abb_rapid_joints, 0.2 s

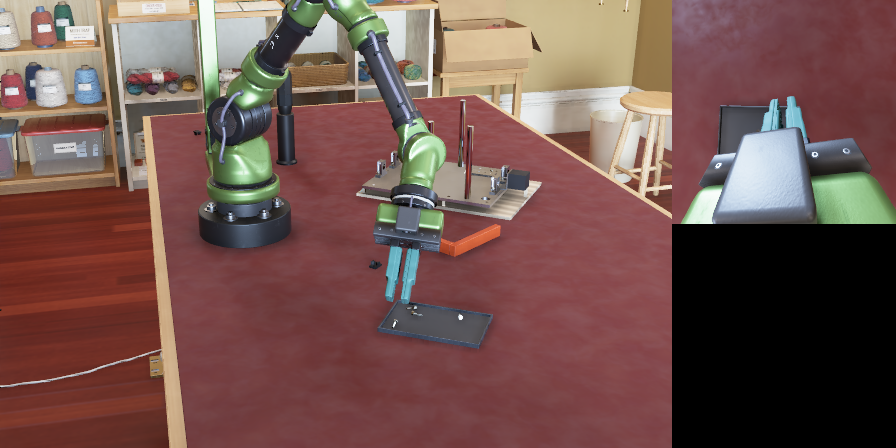R joints 45 33 -9 112 127 -42 -55, 165 -436 61, -32 -57 -76, -91 41 8, 11. Camera -162 -1522 617, 20 91 -37, 98 -22 -1
MoveAbsJ [45.4,32.8,-9.3,112.2,126.7,-41.8,-54.6], vmax, fine, tool0;
g_MoveTo 11.2;

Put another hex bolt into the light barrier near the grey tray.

MoveAbsJ [45.7,33.4,-9.1,112.4,130.7,-40.7,-50.7], vmax, fine, tool0;
